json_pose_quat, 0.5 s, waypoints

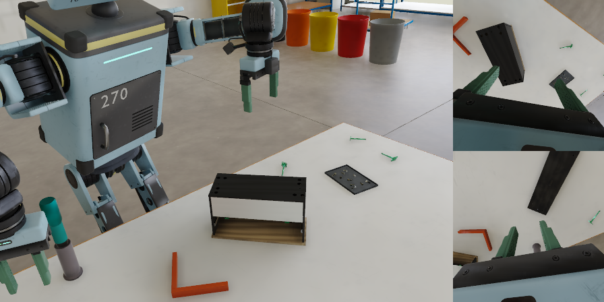R 443 -519 226, 0 0 -100, -55 -83 0, 44. L 493 132 345, 0 0 -100, 0 100 0, 110. Base. Camera 1035 -656 716, -57 67 -48, 78 62 -7
{"right": {"position": [0.443, -0.519, 0.226], "rotation": [0.000, 0.957, -0.290, -0.001], "gripper": 0.044}, "left": {"position": [0.493, 0.132, 0.345], "rotation": [0.001, 0.000, 1.000, 0.001], "gripper": 0.110}, "base": [0.000, 0.000, 0.000]}

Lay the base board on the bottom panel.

{"right": {"position": [0.447, -0.610, 0.145], "rotation": [0.000, 0.895, -0.446, 0.000]}}
